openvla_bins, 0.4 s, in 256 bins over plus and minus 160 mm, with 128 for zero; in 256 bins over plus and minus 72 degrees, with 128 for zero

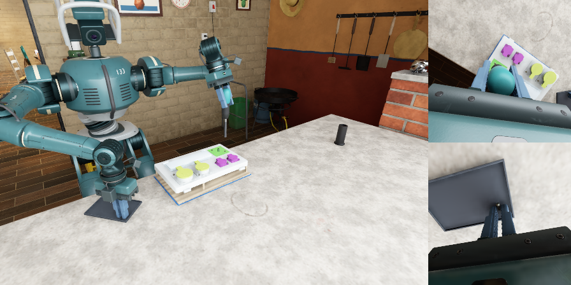R -280 216 749, 1 90 43, 97 10 -23, 8. L 50 -147 921, 30 93 22, -56 36 -74, 34. Base. Camera 530, -1 -90 -43

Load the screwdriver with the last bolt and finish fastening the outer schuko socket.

128 129 128 128 128 128 0 128 128 128 128 128 128 1 128 128 128
